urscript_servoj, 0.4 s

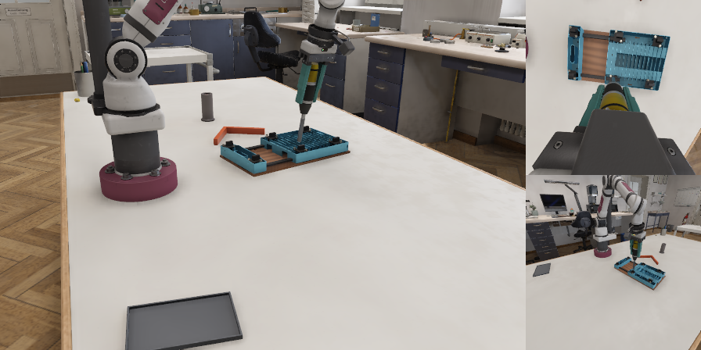R joints 7 34 86 -12 81 -138, 421 -4 932, -11 21 -97, 97 22 -7, 33. Camera -106 -1009 1186, 35 86 -38, 93 -38 0
servoj([0.1186, 0.5958, 1.4954, -0.2019, 1.4174, -2.4032])
rq_move(149)

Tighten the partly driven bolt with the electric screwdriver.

servoj([0.0119, 0.4440, 1.7145, -0.2023, 1.1882, -2.1975])
rq_move(252)
